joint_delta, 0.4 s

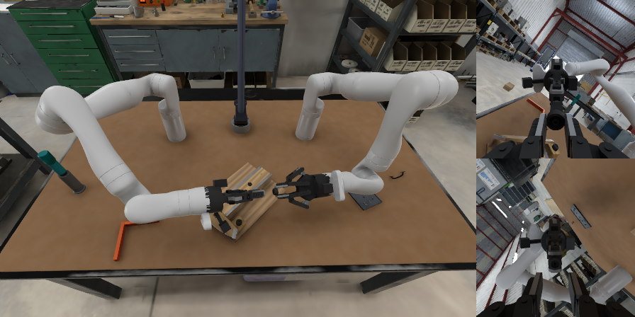R joints -19 70 -49 82 -44 58 -2, 545 24 219, -21 97 -14, -56 -24 -79, 31. L joints -15 62 -4 110 -89 93 -45, 527 114 206, 20 -97 12, -79 -9 60, 21. Camera 879 -33 772, -65 1 -76, 2 100 0

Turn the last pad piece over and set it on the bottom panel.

L507512489497490503513496
